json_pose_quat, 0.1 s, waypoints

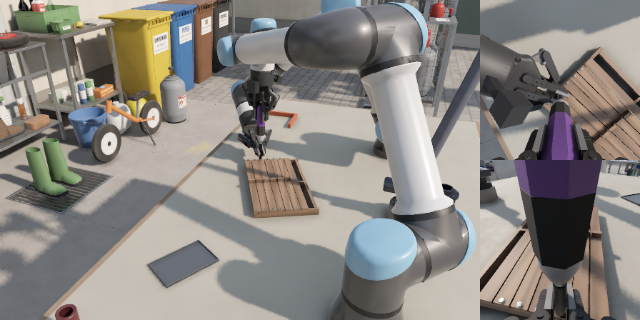R 496 -149 823, -53 69 -50, 79 61 0, 10. L 489 -141 961, 1 1 -100, -94 34 -1, 27. Camera 72 1046 1454, 34 -82 -47, -93 -38 -2
{"right": {"position": [0.496, -0.149, 0.823], "rotation": [0.449, -0.380, -0.778, -0.221], "gripper": 0.010}, "left": {"position": [0.489, -0.141, 0.961], "rotation": [0.010, -0.574, 0.818, 0.002], "gripper": 0.027}}

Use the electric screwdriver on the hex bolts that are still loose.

{"right": {"position": [0.496, -0.149, 0.822], "rotation": [0.450, -0.380, -0.777, -0.220], "gripper": 0.000}, "left": {"position": [0.488, -0.142, 0.959], "rotation": [0.005, -0.574, 0.819, 0.001], "gripper": 0.017}}
